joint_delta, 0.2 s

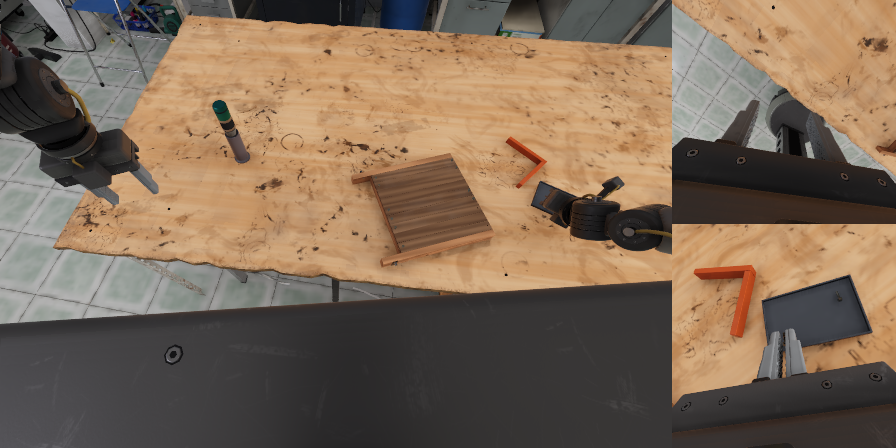R joints 47 75 -100 95 2 -41 -59, 466 -618 53, 60 -36 -71, -58 -81 -7, 6. L joints 105 55 -106 127 -82 5 -4, 419 349 274, 0 0 -100, 26 -96 0, 60. Torso joints 809. Base. Camera 112 -4 723, 44 -3 -90, -6 -100 0

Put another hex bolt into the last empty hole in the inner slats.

R556523555560292576623494 L500500500499500500500500 B500500500
